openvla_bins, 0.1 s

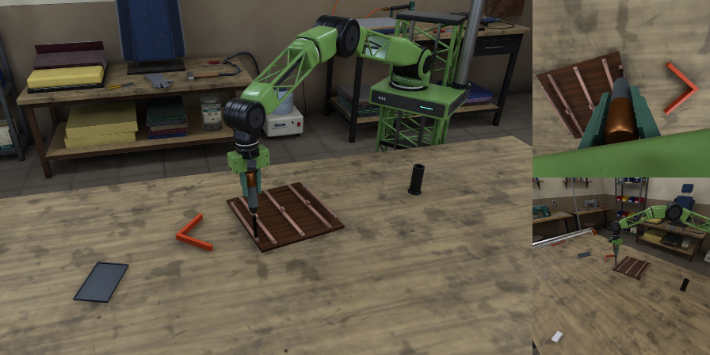R -42 49 1316, 7 90 43, -91 24 -34, 30. Base. Camera 874, -1 -87 -50

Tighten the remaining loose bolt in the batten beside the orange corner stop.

125 127 131 122 131 123 48 128 128 128
